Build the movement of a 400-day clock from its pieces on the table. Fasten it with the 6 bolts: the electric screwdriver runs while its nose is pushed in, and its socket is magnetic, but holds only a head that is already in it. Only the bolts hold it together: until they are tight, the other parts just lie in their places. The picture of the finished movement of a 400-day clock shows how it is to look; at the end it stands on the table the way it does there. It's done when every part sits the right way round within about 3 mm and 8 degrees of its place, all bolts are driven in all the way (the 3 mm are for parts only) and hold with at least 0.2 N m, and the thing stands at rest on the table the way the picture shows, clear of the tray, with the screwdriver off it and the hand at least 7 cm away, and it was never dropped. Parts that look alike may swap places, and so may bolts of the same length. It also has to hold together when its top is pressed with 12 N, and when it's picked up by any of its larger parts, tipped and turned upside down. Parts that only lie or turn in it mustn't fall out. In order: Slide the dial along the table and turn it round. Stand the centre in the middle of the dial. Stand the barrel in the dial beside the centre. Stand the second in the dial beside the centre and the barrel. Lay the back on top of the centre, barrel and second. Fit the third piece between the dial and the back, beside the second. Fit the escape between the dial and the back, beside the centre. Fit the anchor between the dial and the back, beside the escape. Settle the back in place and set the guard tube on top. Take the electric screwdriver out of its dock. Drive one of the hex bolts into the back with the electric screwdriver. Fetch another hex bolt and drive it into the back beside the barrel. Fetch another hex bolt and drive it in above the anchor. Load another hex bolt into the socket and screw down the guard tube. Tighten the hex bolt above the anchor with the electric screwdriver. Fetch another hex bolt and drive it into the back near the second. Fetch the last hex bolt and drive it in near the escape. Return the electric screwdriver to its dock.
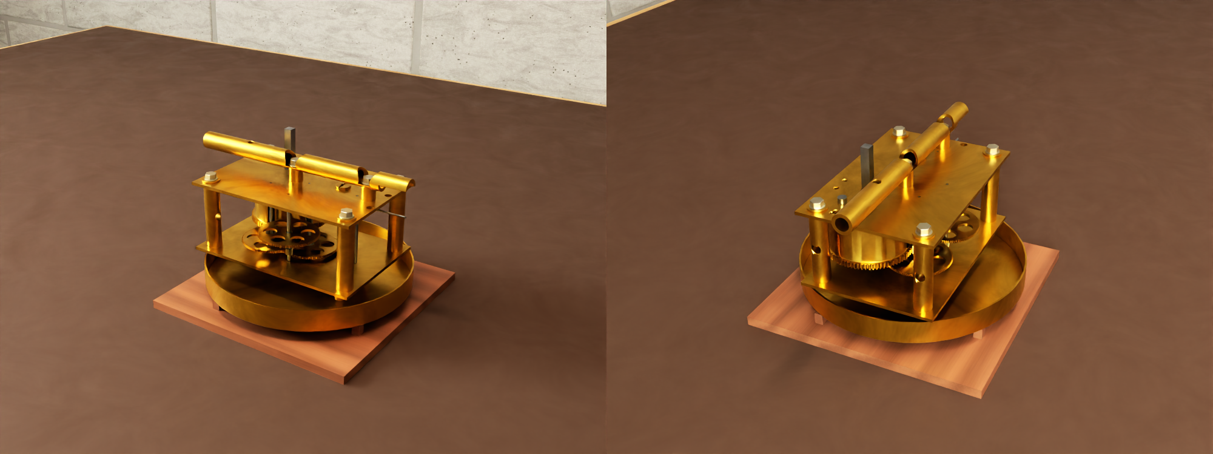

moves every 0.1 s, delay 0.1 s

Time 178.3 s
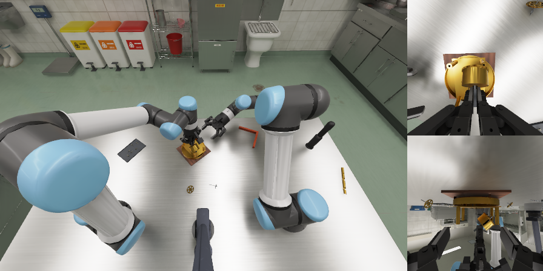C553 R506695397426535442562500421084 L485687375500600500421499438005

L500498501
hold
L500498500
hold
L500497500
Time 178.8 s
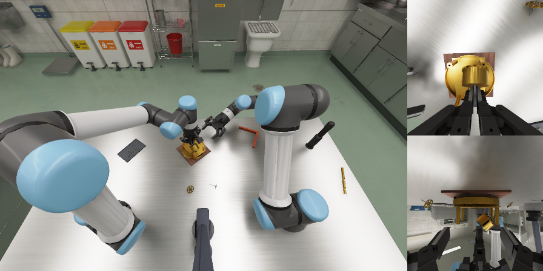C553 R506695397426535442562500421084 L484687376500600499421499438005

L500496500
L500495501
L500493500
L500491500
L500489499
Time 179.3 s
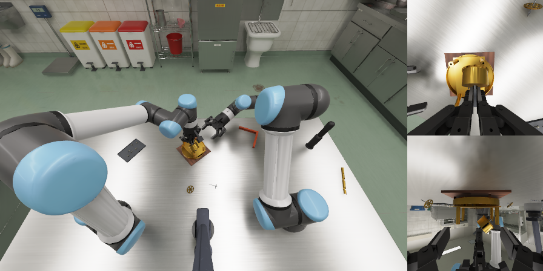C553 R506695397426535442562500421084 L484684376500600500421499438005

L500488499
L501488499
L501489499
L501490499
L501491499
